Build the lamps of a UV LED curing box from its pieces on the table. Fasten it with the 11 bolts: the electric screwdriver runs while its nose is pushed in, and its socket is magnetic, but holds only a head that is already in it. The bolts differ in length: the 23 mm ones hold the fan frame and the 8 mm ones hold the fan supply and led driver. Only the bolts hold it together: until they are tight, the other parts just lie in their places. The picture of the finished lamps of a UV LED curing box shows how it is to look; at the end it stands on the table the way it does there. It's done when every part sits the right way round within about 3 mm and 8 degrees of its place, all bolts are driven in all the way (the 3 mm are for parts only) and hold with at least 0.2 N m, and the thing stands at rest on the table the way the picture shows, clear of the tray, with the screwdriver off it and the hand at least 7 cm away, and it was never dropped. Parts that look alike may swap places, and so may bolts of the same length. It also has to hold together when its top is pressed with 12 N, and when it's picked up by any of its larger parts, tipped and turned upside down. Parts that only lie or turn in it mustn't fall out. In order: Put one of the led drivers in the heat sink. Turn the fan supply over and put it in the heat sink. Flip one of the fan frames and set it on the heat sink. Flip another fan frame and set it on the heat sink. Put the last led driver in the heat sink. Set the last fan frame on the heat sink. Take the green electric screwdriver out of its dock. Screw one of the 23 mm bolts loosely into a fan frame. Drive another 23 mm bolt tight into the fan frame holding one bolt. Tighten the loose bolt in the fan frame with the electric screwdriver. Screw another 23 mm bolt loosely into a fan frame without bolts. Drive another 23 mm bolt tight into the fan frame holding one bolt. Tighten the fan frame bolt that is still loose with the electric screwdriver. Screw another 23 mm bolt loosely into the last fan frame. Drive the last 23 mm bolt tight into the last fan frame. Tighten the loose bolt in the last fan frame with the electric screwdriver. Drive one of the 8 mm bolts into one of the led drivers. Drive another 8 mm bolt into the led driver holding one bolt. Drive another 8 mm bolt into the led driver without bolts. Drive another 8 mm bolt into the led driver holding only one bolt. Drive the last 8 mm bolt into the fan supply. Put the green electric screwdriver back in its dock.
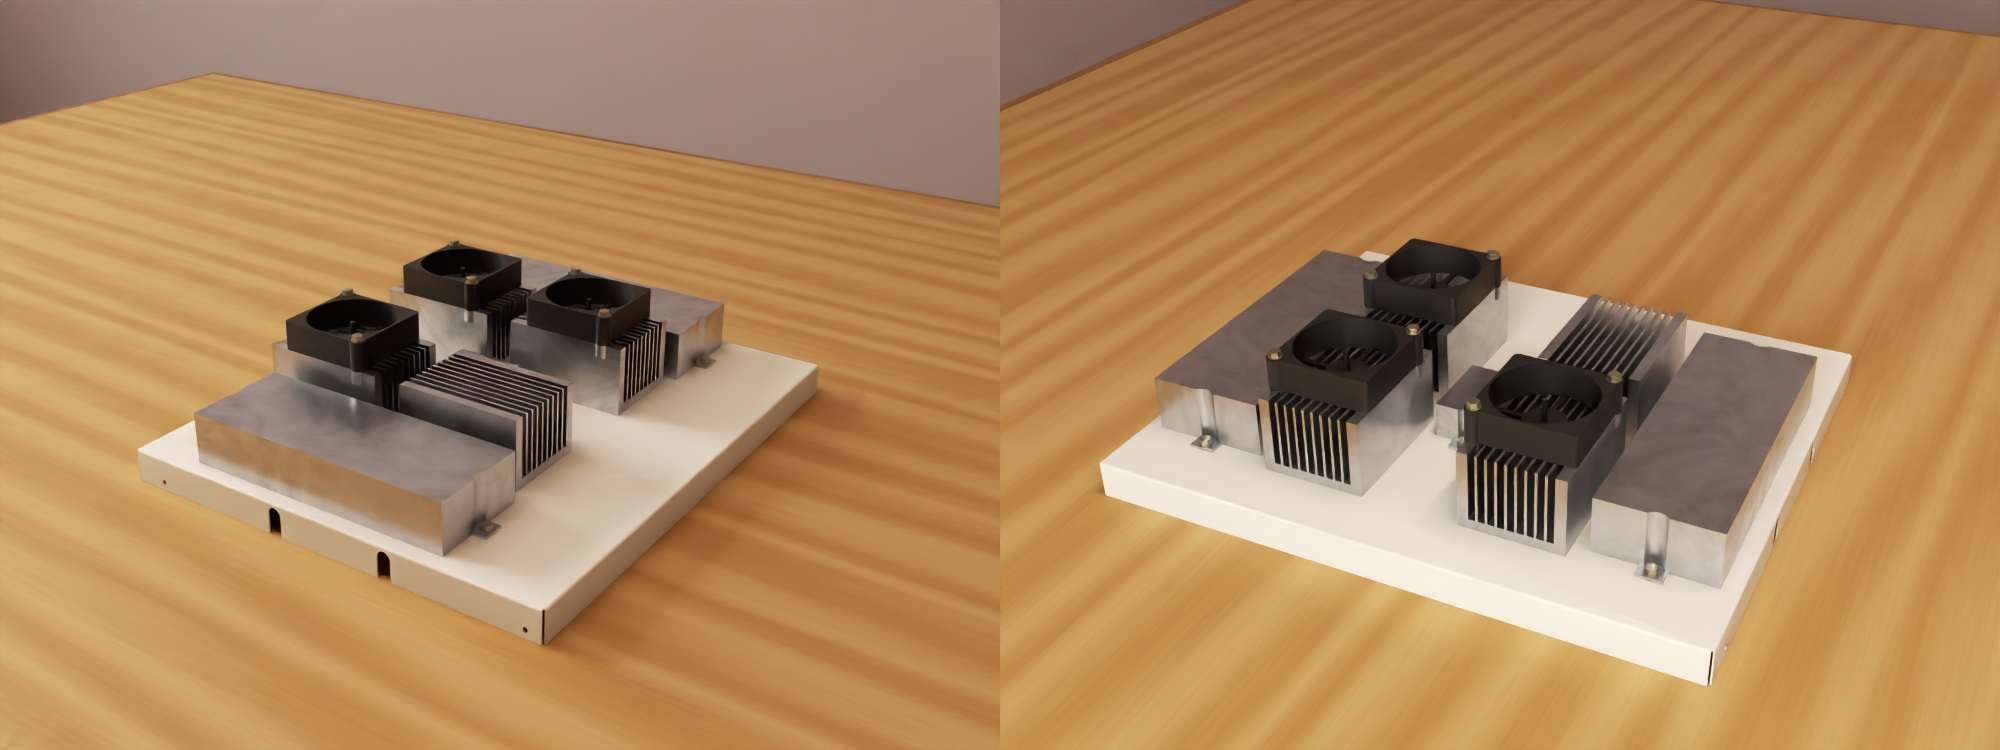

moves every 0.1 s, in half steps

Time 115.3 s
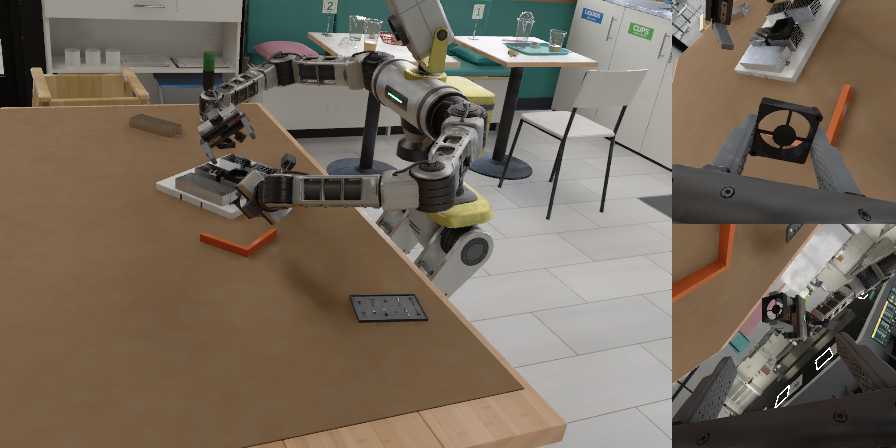C526 R455656654538513409575438522099e476635762 L470669613467547582574567492052e559629559

R497478479480504462500 L470450597550496512500
R500486487488502476504 L470452594550496512500e474546519
R500494494494502490500 L472454590547498512500
L476460576540498510500
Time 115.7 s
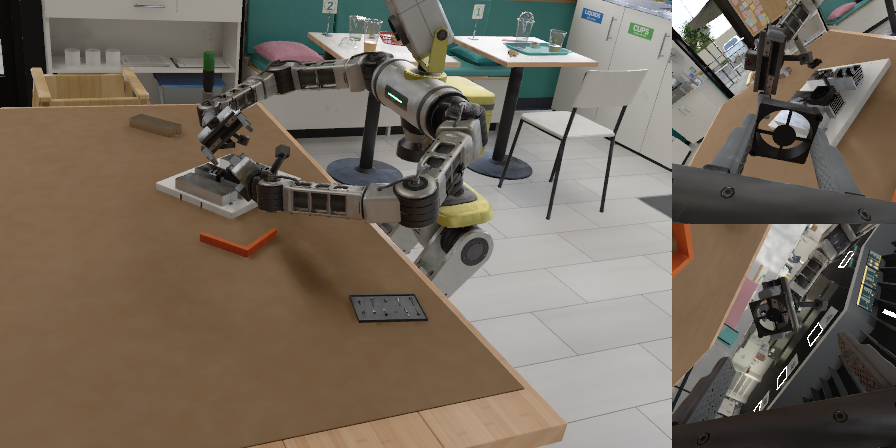C526 R455654651538500407565429527103e476640759 L463659633463511592567572518052e553640563

R500500500500500500497 L483470554529498506500
L492482533518500503500
L496492517
L498498504501500502500
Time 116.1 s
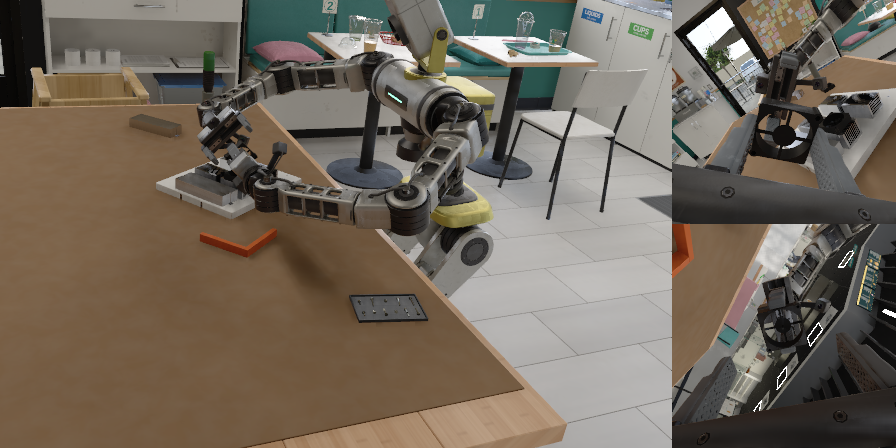C526 R455654651538500407565429526100e476640759 L461655640462500593566570527052e550646567

hold
hold
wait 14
R503500495
R510502484
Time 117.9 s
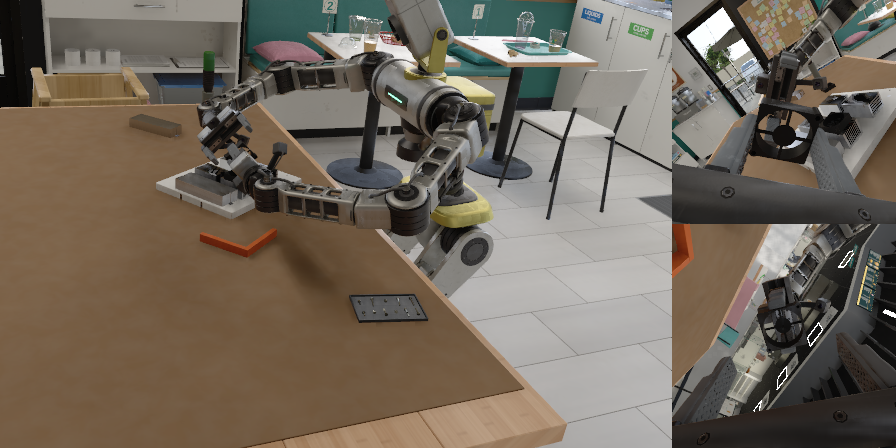C526 R455654651538500407565429526100e476640759 L461655639462500593565571527052e550646567

R518504469500500500481
R526506457
R528506452498500501485
R522504458e492502475
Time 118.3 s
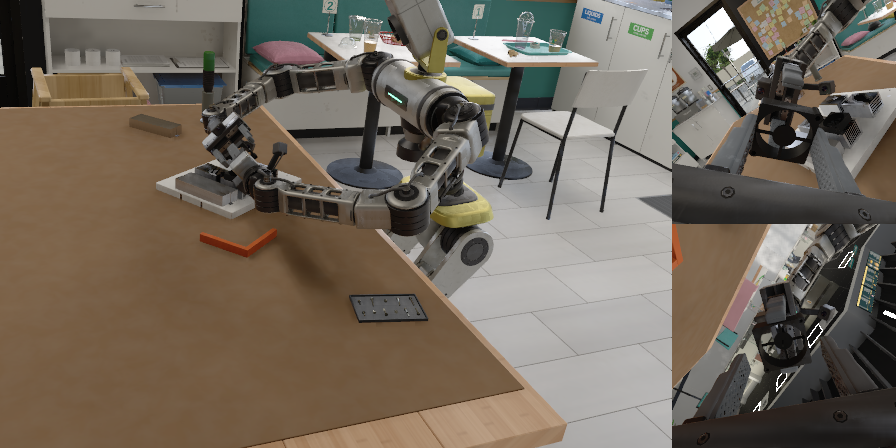C526 R460655642538500407566430527070e475642755 L461655639462500593565571527052e550646567

R512500468
R509498479
R505500488
hold
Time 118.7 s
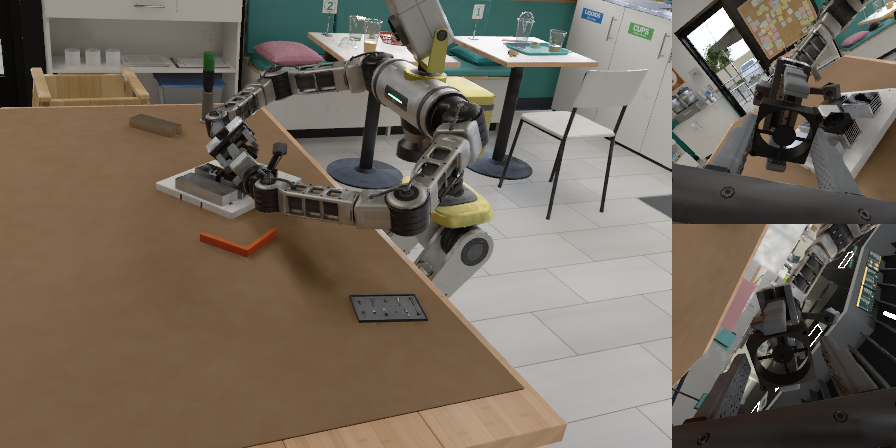C526 R463655637538500407566430527070e474642751 L461655640462500593565571527052e550646567

R500500500500500500503
hold
R500500500500500500497
hold
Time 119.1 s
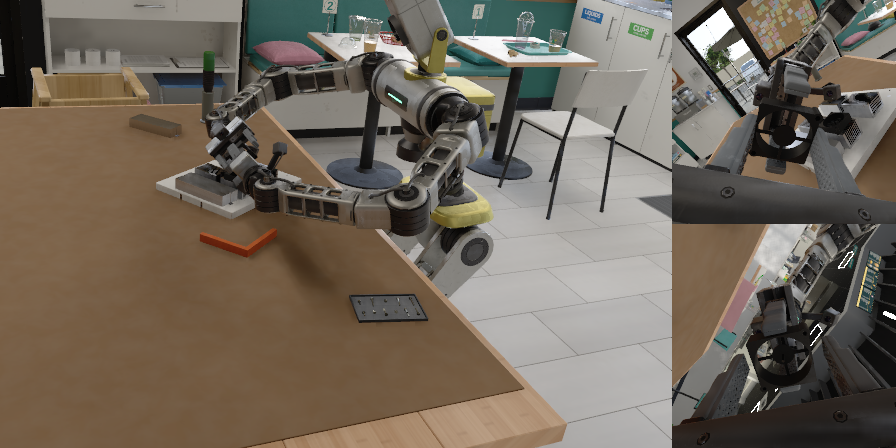C526 R463655637538500407566430527069e474642751 L461655639462500593565571527052e550646567

hold
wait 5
R500500500500500500460
R500500500500500500460
R500500500500500500460
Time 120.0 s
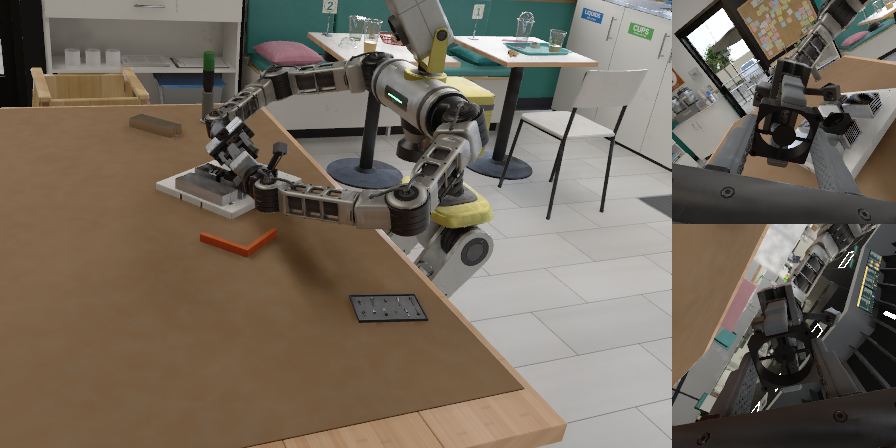C526 R462655637538500407566430527052e474642751 L461655640462500593565571527052e550646567

R500500500500500500490
R500500500500500500490
R500500500500500500490
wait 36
L499500498500500500515
hold
hold
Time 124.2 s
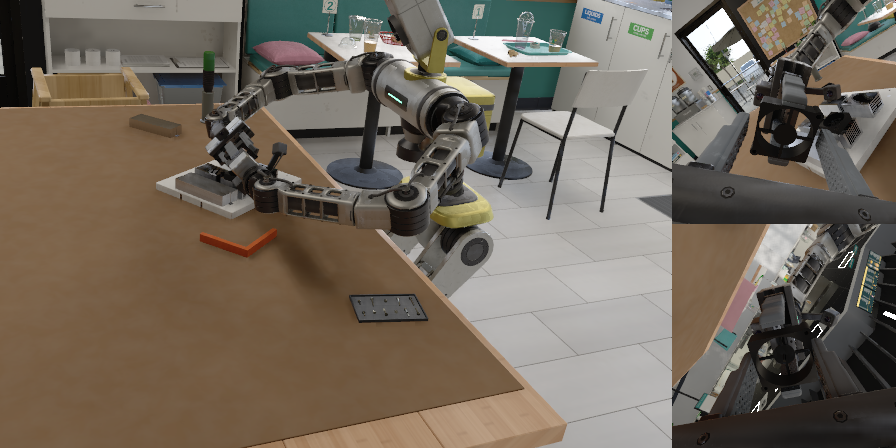C526 R462655637538500407566430527052e474642751 L461655639462500593565571527067e550646567

hold
L502500499
L503500495
L510500481
L516500463499500498500
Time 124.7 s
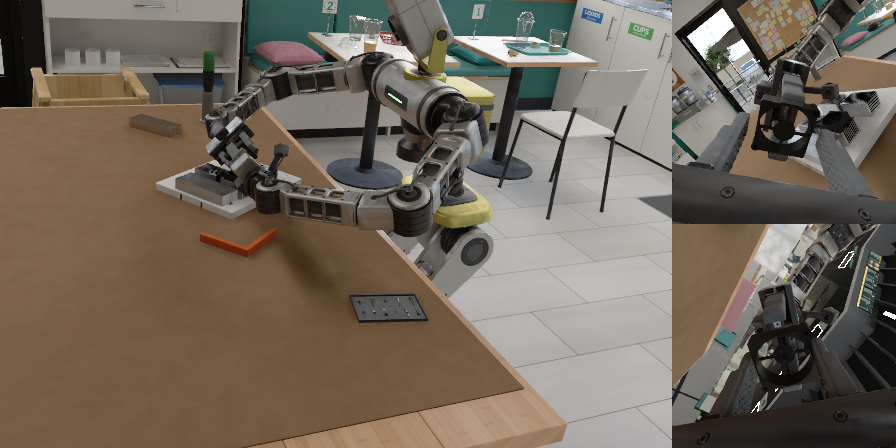C526 R462655637538500407566430527052e474642751 L463655636462500593565571527067e551646566

L524504448492500497500
L533510440479500491500
R500500503503500503500 L543518439463500484500e541434465
R498504510505500509500 L548524440448500479500
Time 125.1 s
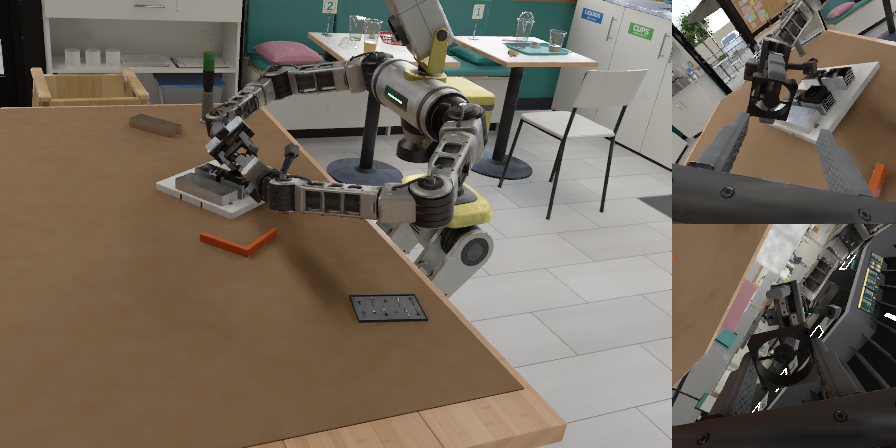C526 R462655637538501407566430527052e474642751 L469657625463517591570570516067e560637560

R491512523511498522500 L554526437439502476509
R484522540519494537500 L556528433435502474500
R479528555525492550500 L556528433432500474518
R474532565530488559500 L558528432431500472500
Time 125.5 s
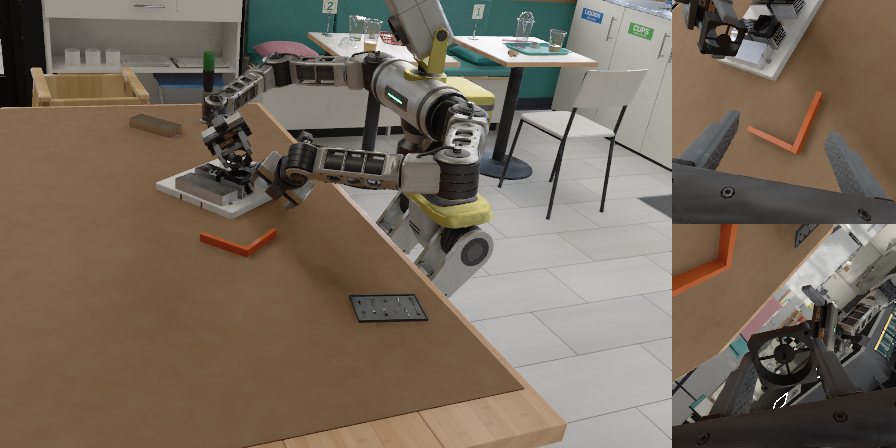C526 R458660647537527411585451521052e473634756 L483664609472569567584551482085e568621556

R471534570532482562500 L558526429433500471509e511442501
R468536573534478561500 L559522428434500472500
R469536574535474557500 L559518428434500472506
R470532576537470555500 L556516430435500474500
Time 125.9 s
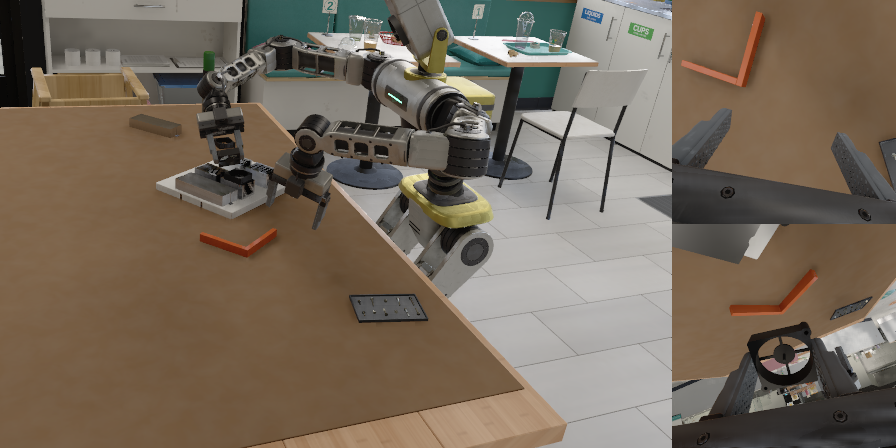C526 R452668663531564430595487529052e474623761 L497669593490596524592519465100e570611556

R469530577537466552500e504454505 L545512442446502478500
R469532577537464550500 L531508460463502484500e490480506
R469530577539460545500 L517504477478502490500
R469528577541456541500 L509500492
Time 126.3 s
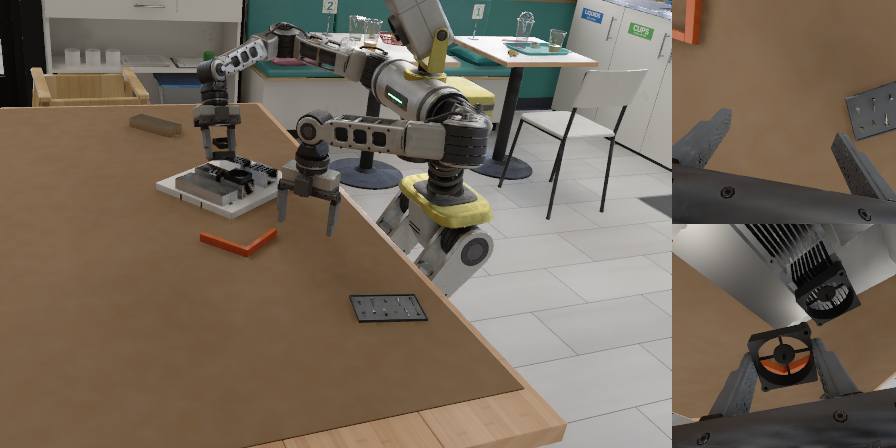C526 R445675681518589459583508556052e475614762 L503670585500600500592500461100e569606557

R469530577543456537500 L503502500499500498500
R469528577544454533500
R471528567541458526500
R478532551531468518500
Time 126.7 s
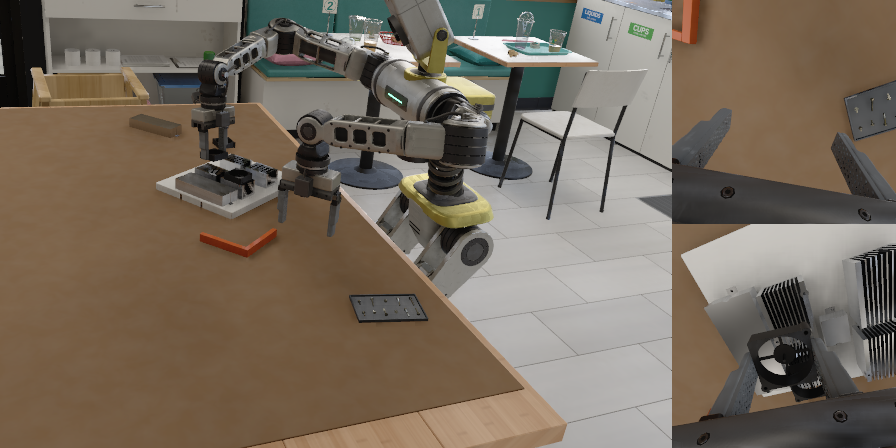C526 R438681697504600492559504581052e475611760 L503670585500600500592500462100e569606557

R488530532520480511500
R497526515510492505500
R498516504504498502500
R500508500
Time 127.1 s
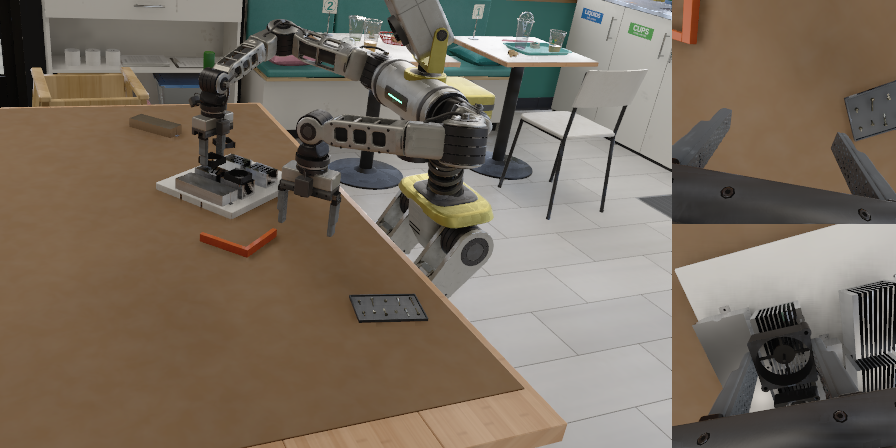C526 R437685700501600500553500585052e474612759 L503670585500600500592500461100e569606557

hold
hold
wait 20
R500504500
R500508500
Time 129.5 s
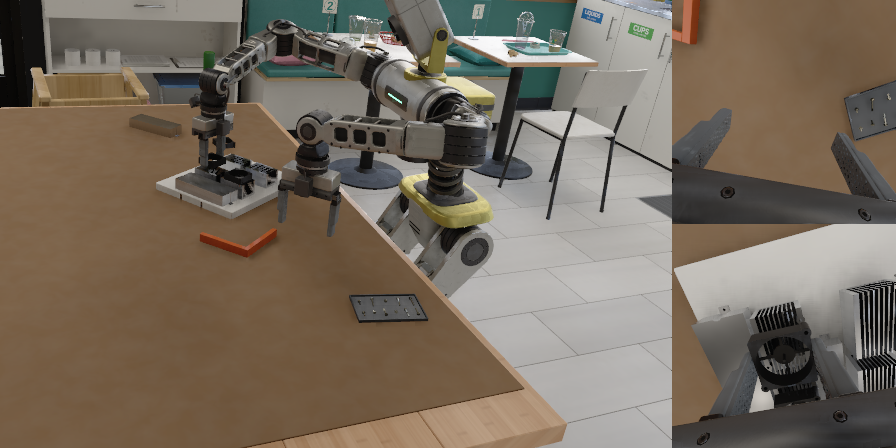C526 R437686700501600500553500585052e474612758 L503670585500600500592500461100e569606557

R500514500499498498500
R500518500
R499516498498500501500
R499510498
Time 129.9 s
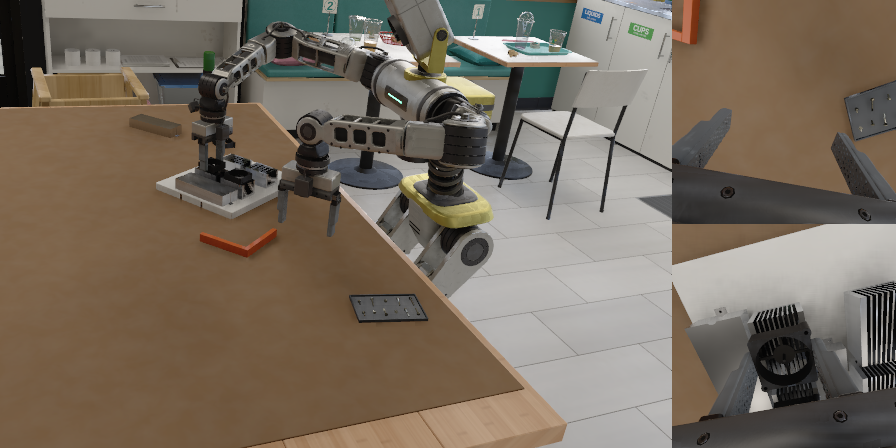C526 R437689700501600499553500585052e473613758 L503670585500600500592500461100e568606557

R500506500
hold
hold
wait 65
R500500500500500500514
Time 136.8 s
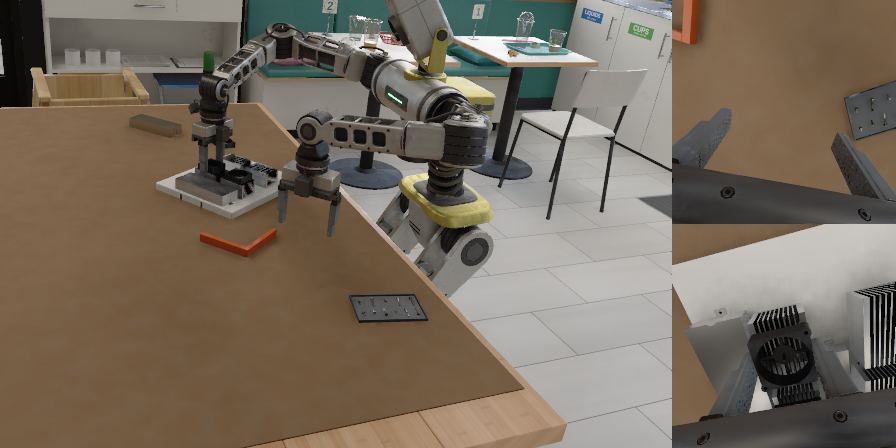C526 R437690700500600499553501585052e473614758 L503670585500600500592500461100e568606557

R500500500500500500508
hold
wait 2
R500498500
R500490500
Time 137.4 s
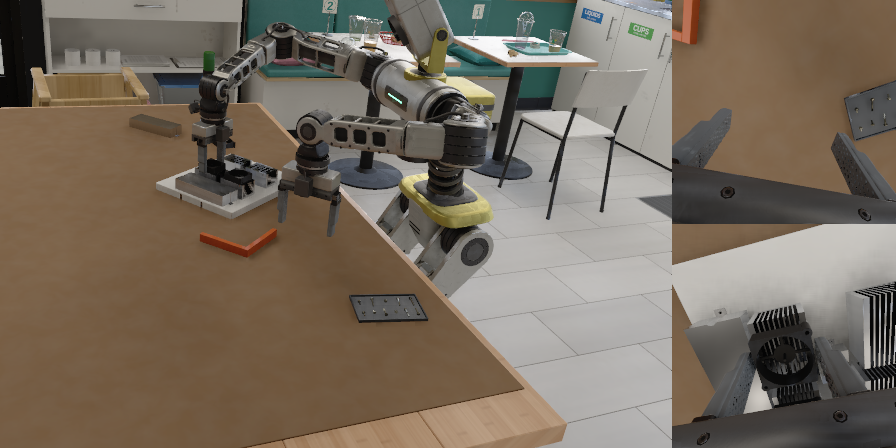C526 R437690700501600499553501585060e473614758 L503670585500600500592500461100e569606557

R500476500
R504462502
R512450505
R522442510e514470522
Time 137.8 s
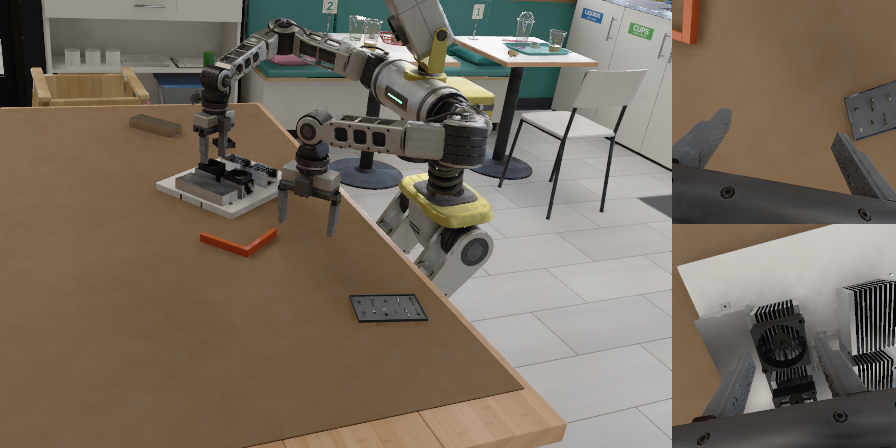C526 R438682700500600499553501585060e475611760 L503670585500600500592500461100e568606557

R534440515
R537450516501500502500
R530466511
R519478507
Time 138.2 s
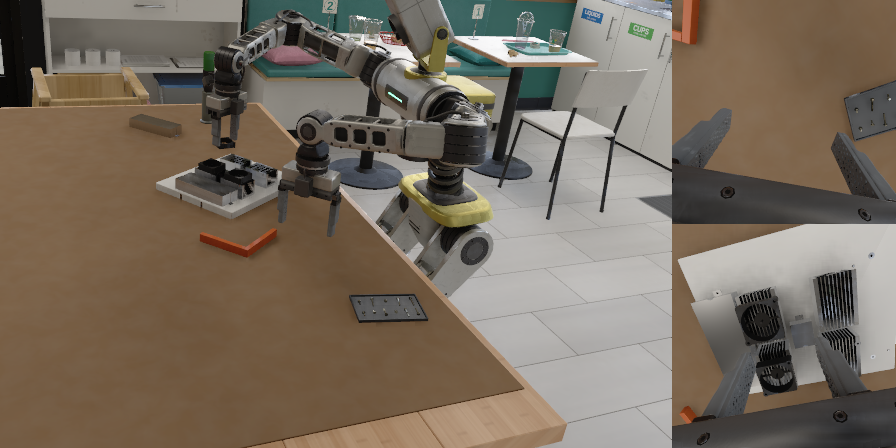C526 R444672703499600499553501585060e479606767 L503670585500600500592500461100e568606557

hold
hold
hold
hold
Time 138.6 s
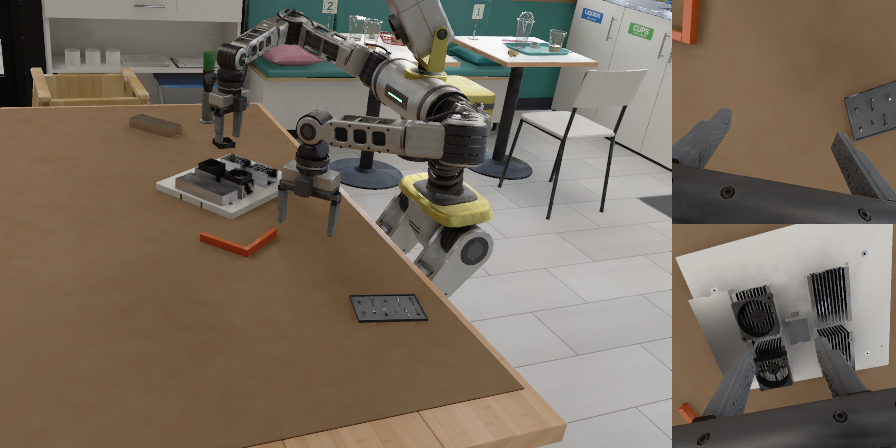C526 R446670704500600499553501585060e479605767 L503670585500600500592500461100e568606557

B500500501
R499500496 L503500497 B499500506
R498500489500498500500 L509500492500498500500 B497500513
R499500477500494500500 L518500487500494500500 B495500521
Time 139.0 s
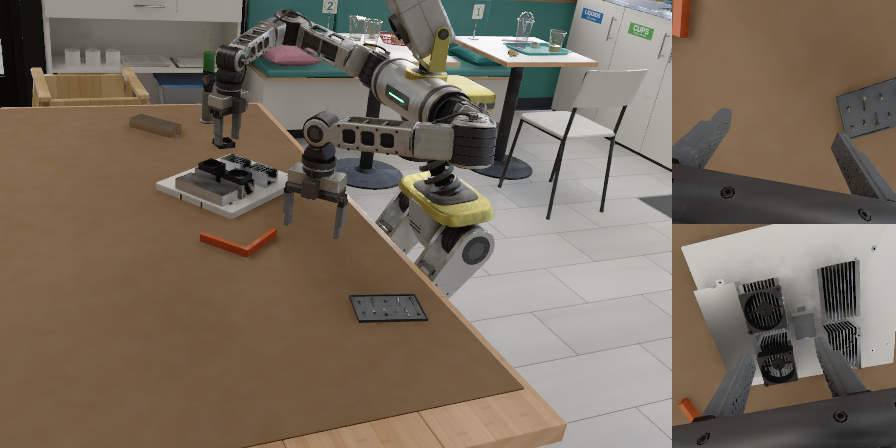C526 R446670699500600499549501587060e478605765 L508670582500600500594500465100e573606557

R499500472500494500500 L524500485500494500500 B494500529
R498500470500494500500 L524500485500494500500 B492500536
R498498470500494500500 L525500486500494500500 B491500543
R501498470500492500500 L526500488500494500500 B489499550
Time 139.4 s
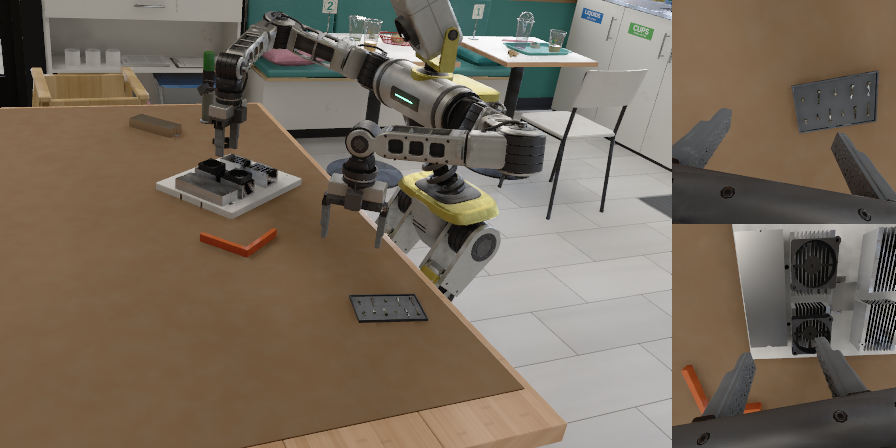C526 R449670678500600499534500594060e471605749 L529670574500600500598500481100e596608558

R502500472500492500500 L525500489500494500500 B488499556
R503500476500494500500 L522500492500494500500 B487499561
R505500478500496500500 L520500493500494500500 B486499566
R507500478500496500500 L520500493500494500500 B485499570
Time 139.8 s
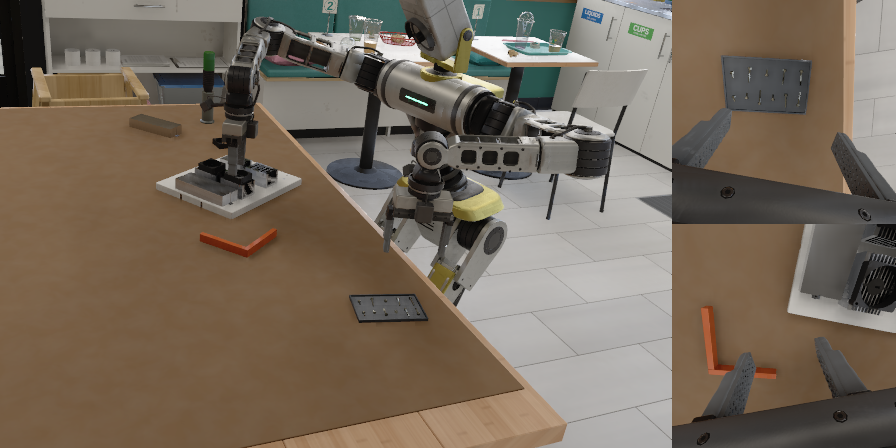C526 R460670651501600500511500599060e465605726 L562670569500600500600500505100e629609568

R507500481498496501500 L519498494 B484499574
R507500483498496501500 L516500497500496500500 B484499577
R505500488 L513500500 B483499579
R505500490500498500500 L511500501 B483499580
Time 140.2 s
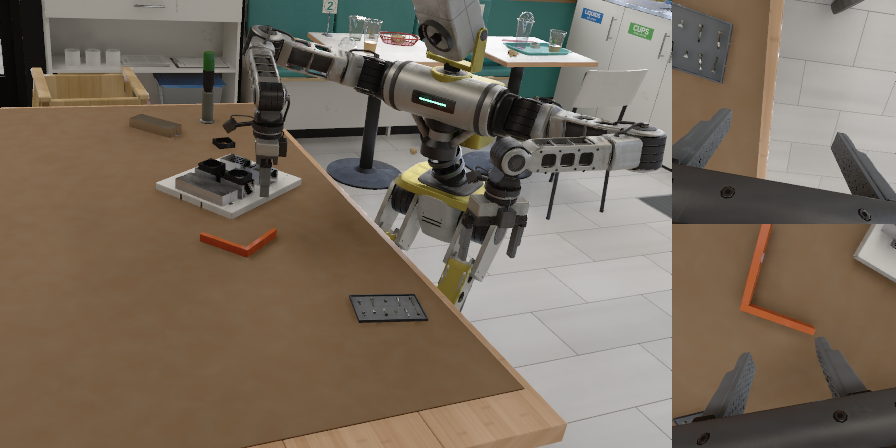C526 R479670625500600500484500599060e466605699 L600670573499600500595501531100e665611590

R505500493 L508498501499498498500 B483499581
R502500496500498500500 L506500500 B483498581
B482498581
L498500501 B483499579
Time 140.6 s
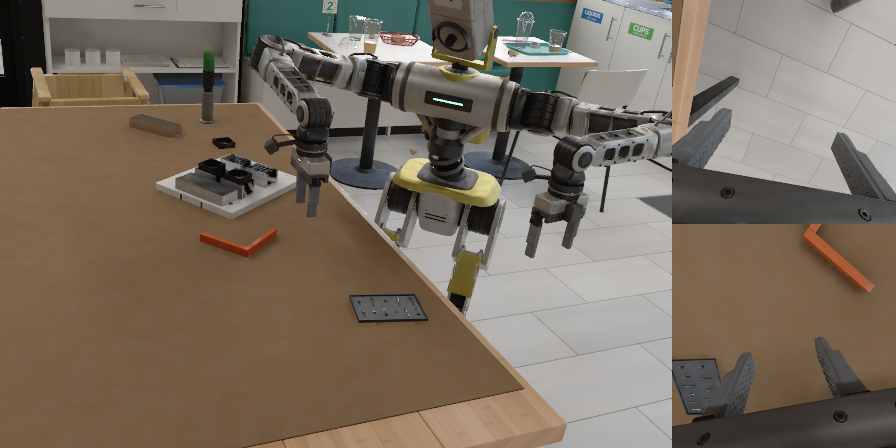C526 R501670608500600500462500592060e473605674 L631670585500600499585500552100e693611620

R498498501 L497500500 B484499577
R495500504500502500500 L495500497503502500500 B484499574
R491500508 L490500495 B485499570
R487500509498504501500 L488498495500504500500 B486499565
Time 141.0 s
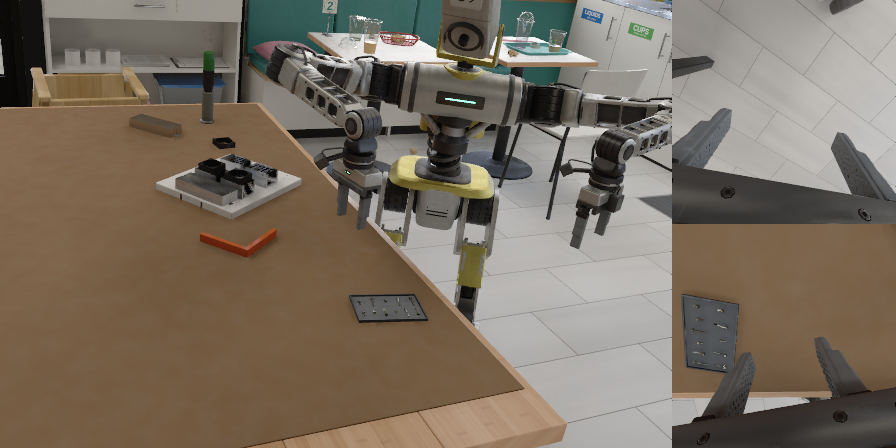C526 R529670597500600500441500581060e484605655 L660670605500600500570500571100e711611650

R485500507500504500500e492494512 L485500492 B487499561
R484500509500504500500 L484500490500504500500 B488500555
R481500509500504500500 L482500489500504500500 B490500549
R478500508500504500500 L481500487500504500500 B491500543
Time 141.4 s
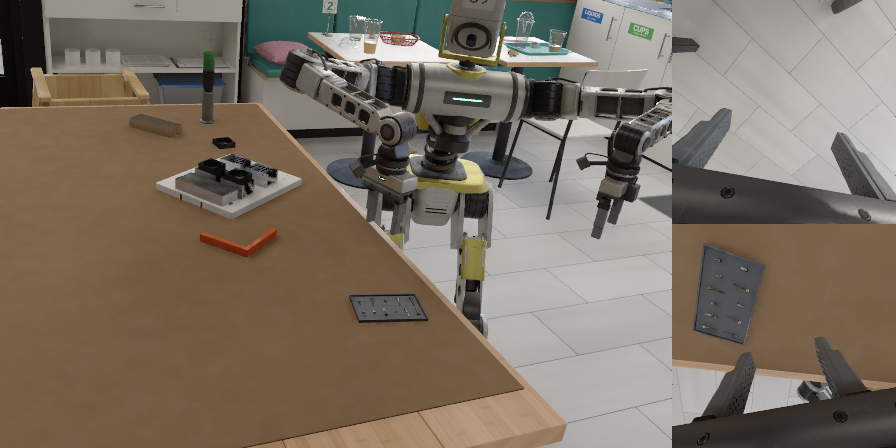C526 R543670594500600500432500573060e492604645 L672670618500600500561500579100e718610673

R475502511500506500500 L480500486500506500500 B492499536
R474500512500506500500 L480500483500506500500 B494500528
R472500511500506500500 L479500481500506500500 B496500521
R474500509500506500500 L479500481500506500500 B497500513
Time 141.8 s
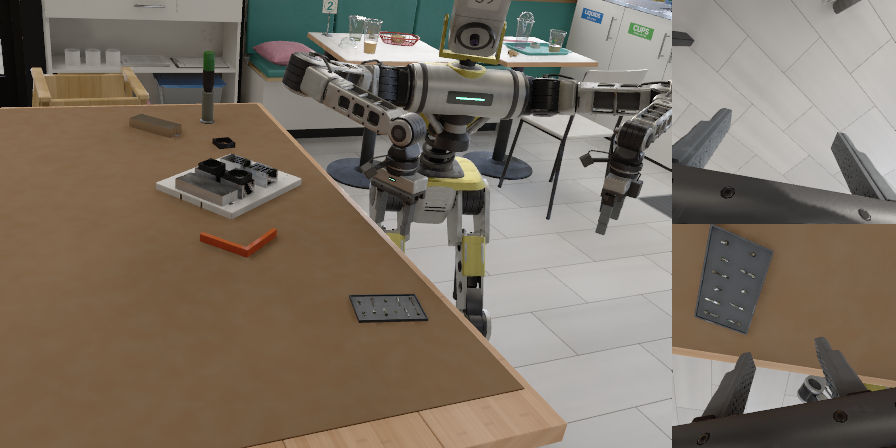C526 R548670595500600500428500570060e494605642 L676670625499600500557500582100e718608682

R472500511500508500500 L477500483500508500500
R468500512500508500500 L475500480499508498500e484486472 B497500495
R465502514500508500500 L472500477500508500500 B491500484
R460500518500510500500 L469498476500508500500 B483500472
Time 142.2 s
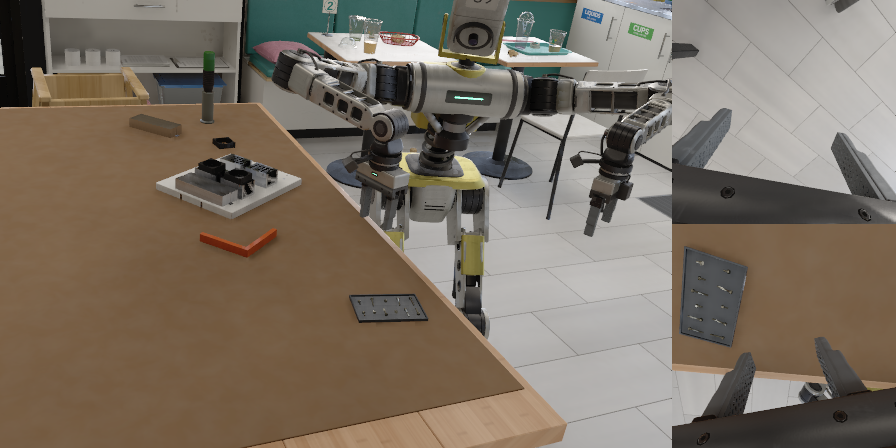C526 R537670602500600500435500576060e488606650 L667670620500600500564500576100e714606676

R456498522500510500500 L465498478500510500500 B475501460
R457500524500510500500 L461500476500510500500 B469502449
R461500525500510500500 L460500479500510500500 B465502441
R467498523500508500500 L466498485497510500500 B461502434
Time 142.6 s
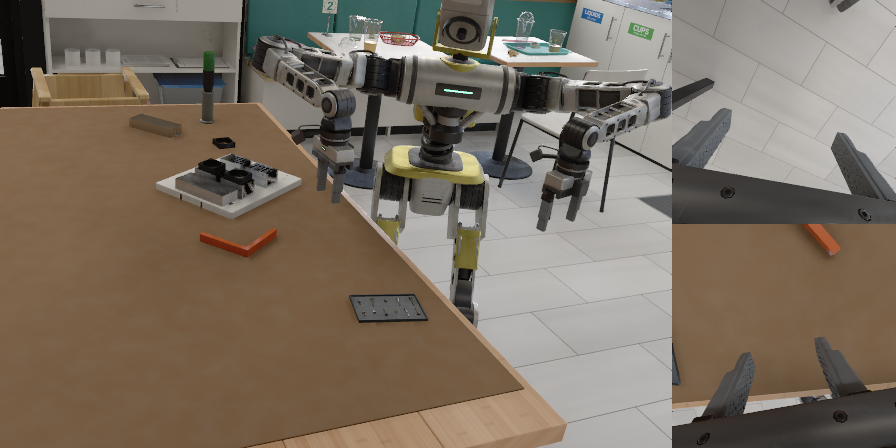C526 R510670633500600500455500589060e472608688 L641670620500600501581500559100e699605664

R473498521500506500500 L470498489497508500500 B458503429
R480500520500506500500 L476500494500506500500 B456503425
R486500515 L483500496 B456503425
R492500507500502500500 L490500498 B457503426
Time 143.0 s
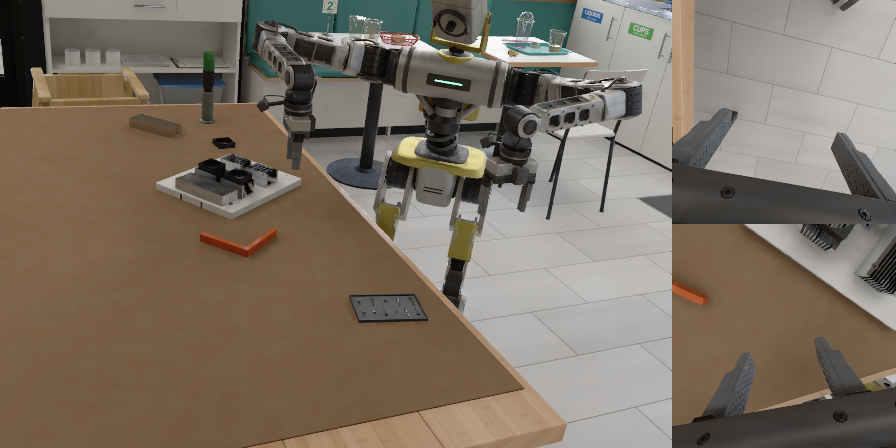C526 R491670673500600500477501597060e467610741 L615670629500600500592500538100e679605659

R500498500 L500500500 B459503429
R506498492500498500500 L510500499 B462503435
R510500484500496500500 L517500498498498501500 B466502443
R514500477501494502500e503486473 L524500498500494500500 B471501451
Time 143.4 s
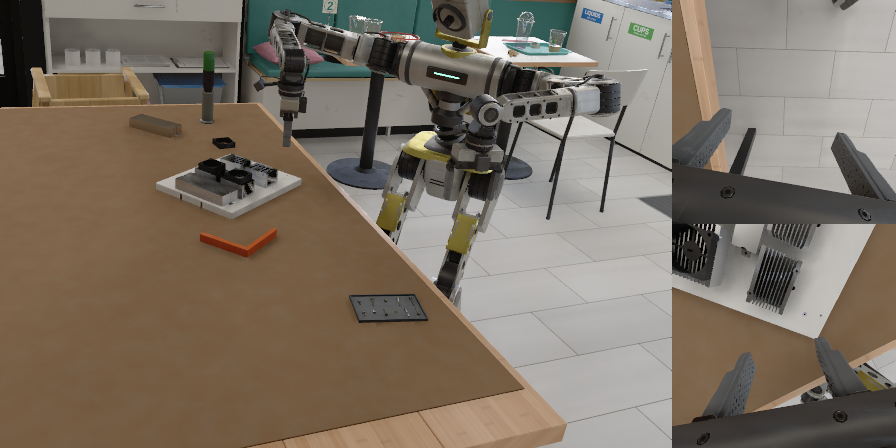C526 R485670713500600499497501600060e474609782 L597670645500600500598500518100e667605660

R515500471501494502500 L531500497500492500500 B478501461
R517500464500492500500 L537502497500492500500 B485501473
R519502457502490499500 L541502496500490500500 B492500485
R519502457502490499500 L541502496500490500500e540500513 B499500493
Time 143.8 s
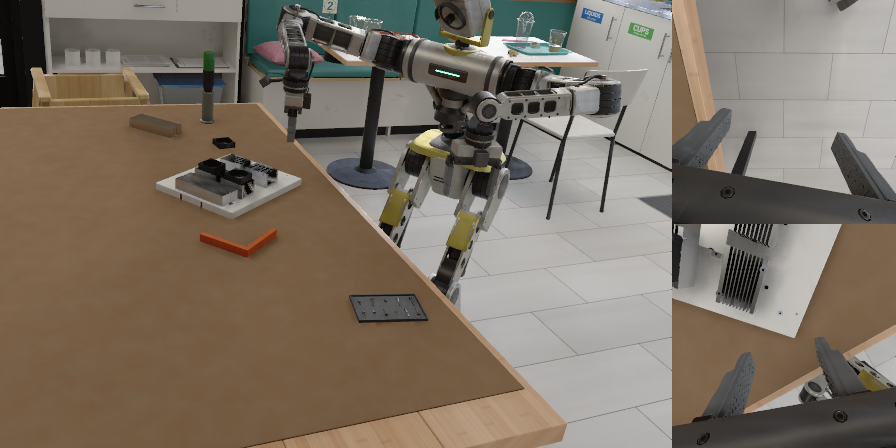C526 R488670719500600500498500600060e480607791 L599670650500600500598500518100e668606663

R515502469500494500500 L531502497500492500500 B507500489
R503500492 L509500498503498500500 B516499477
R489500518500504500500 L479500500502506499500 B524499463
R482502537500508500500 L460500503499510498500 B531498451
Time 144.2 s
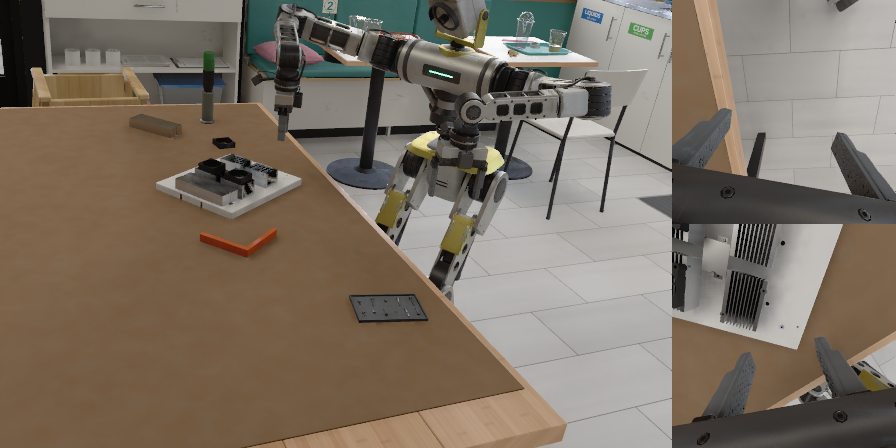C526 R479670723500600500507500600060e478606792 L584670644500600500600500509100e659606654

R486502541500510500500 L457502505500510500500 B537498442
R489500539499510498500 L461500507500508500500 B541498434
R493500532500508500500 L468500506500508500500 B545497429
R498500525500506500500 L477500507500506500500 B547497427
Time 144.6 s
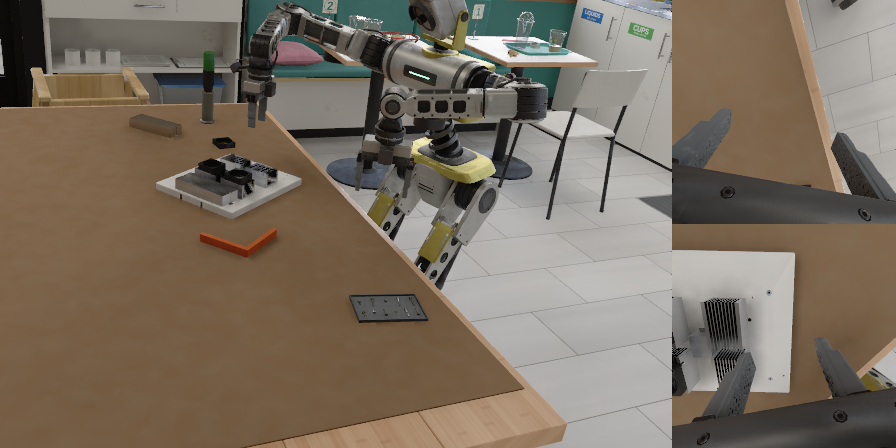C526 R462670741499600499531501595060e475609812 L545670640500600500599500485100e616605632

R497502515 L484500506500504500500 B546497427
R501500507502502499500 B544497429
R500500500 L503498500 B542497434
R498500489500498500500 L510500494500498500500 B537498442
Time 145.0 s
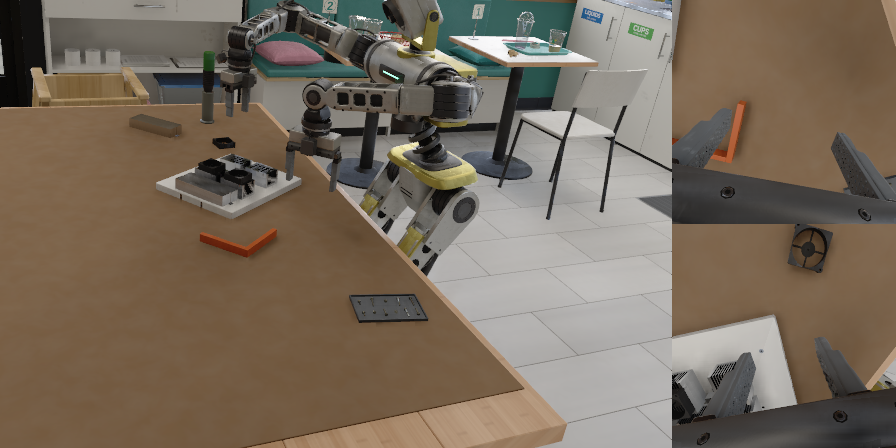C526 R444670761500600500554500584060e475609825 L500670642500600500592500460100e571605618

R497500479500494500500 L518500487500494500500 B531498452
R496498471500492500500 L525498483498492501500 B524499463
R493498464500492500500e480484467 L530500480498492501500 B516500474
R493500456500490500500 L534500476501490502500 B507500487
